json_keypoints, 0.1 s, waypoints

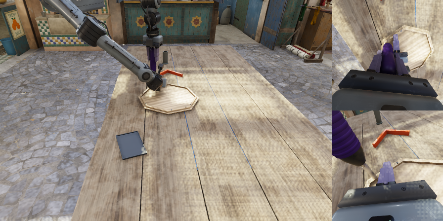R 477 59 37, -25 86 -44, 96 28 0, 0. L 444 35 190, 0 -1 -100, 100 1 0, 33. Base. Camera 985 -1005 595, -34 77 -54, 91 41 1
{"right": {"points": [506.3, -44.6, 89.4, 467.0, 56.2, 36.5, 486.2, 61.7, 36.6]}, "left": {"points": [443.9, 36.5, 309.8, 470.4, 35.3, 189.7, 417.0, 34.9, 189.8]}, "base": [0.0, 0.0, 0.000]}

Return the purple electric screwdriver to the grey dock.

{"right": {"points": [503.3, -45.2, 85.1, 464.0, 54.8, 30.7, 483.2, 60.4, 30.7]}, "left": {"points": [442.4, 37.6, 325.9, 453.4, 36.1, 206.0, 432.1, 35.6, 205.9]}, "base": [0.2, 0.2, 0.000]}
